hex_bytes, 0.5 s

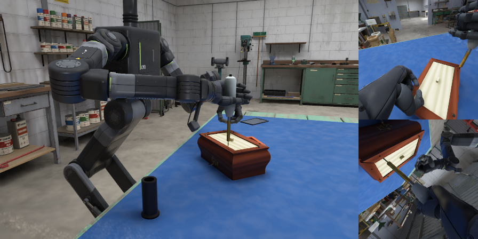R 212 141 825, 100 8 0, -2 18 98, 0, tips 18 65 116, 21 78 126, 4 42 122, -12 59 120, -28 66 108. L 190 269 1014, -18 86 -48, -94 0 35, 2, tips 17 -34 107, 18 -59 108, 6 -43 74, -10 -40 66, -21 -39 59. Base. Camera 401, 0 24 97, 100 1 0

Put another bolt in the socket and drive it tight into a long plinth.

838811807800800800FFF800800800800800800800800800800800800800800800800800800800800800FAE800800800800800800800800800800800800800800800800800800
